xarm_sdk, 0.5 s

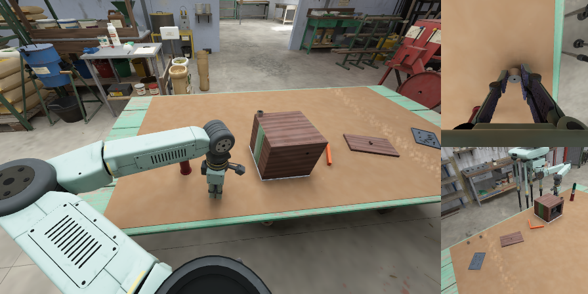R 567 -28 39, 1 4 -100, -98 21 0, 25. Base. Head -6 43. Camera 238 -9 555, 73 -8 -68, -11 -99 0
arm.set_servo_cartesian([567.4, -28.2, 38.7, 179.9, 2.1, -102.3])
arm.set_gripper_position(175)
base.move(0.0, 0.0, 0.0)
head.move(-6.1, 42.9)

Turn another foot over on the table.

arm.set_servo_cartesian([570.0, -21.0, 39.4, 180.3, -18.4, -101.9])
arm.set_gripper_position(0)
